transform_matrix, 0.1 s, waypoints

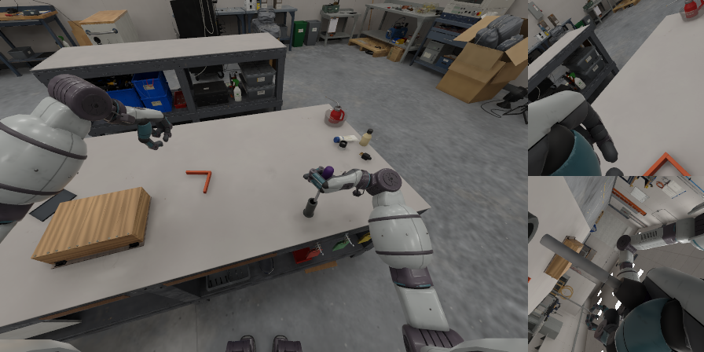R 609 -159 244, 70 71 6, -71 69 11, 0, tips 48 77 128, 30 51 81, 8 50 80. L 680 370 295, 0 0 -100, -97 26 0, 1, tips 24 -43 133, 27 -74 135, 9 -54 93. Base. Head 0 50. Camera 173 0 713, 64 0 -77, 0 -100 0
right matrix: -0.036 -0.712 0.701 0.609 0.115 0.694 0.711 -0.159 -0.993 0.106 0.057 0.244; gripper: 0.000; thumb: 0.048 0.077 0.128; index: 0.030 0.051 0.081; middle: 0.008 0.050 0.080
left matrix: -0.259 -0.966 0.002 0.680 -0.966 0.259 0.001 0.370 -0.002 -0.001 -1.000 0.295; gripper: 0.001; thumb: 0.024 -0.043 0.133; index: 0.027 -0.074 0.135; middle: 0.009 -0.054 0.093
base: 0.000 0.000 0.000
head: -0.001 0.874

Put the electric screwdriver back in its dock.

right matrix: -0.040 -0.711 0.702 0.612 0.112 0.695 0.710 -0.143 -0.993 0.107 0.052 0.219; thumb: 0.047 0.079 0.127; index: 0.031 0.058 0.073; middle: 0.008 0.054 0.076
left matrix: -0.259 -0.966 0.002 0.680 -0.966 0.259 0.001 0.370 -0.001 -0.002 -1.000 0.295; index: 0.027 -0.073 0.135
head: -0.007 0.868
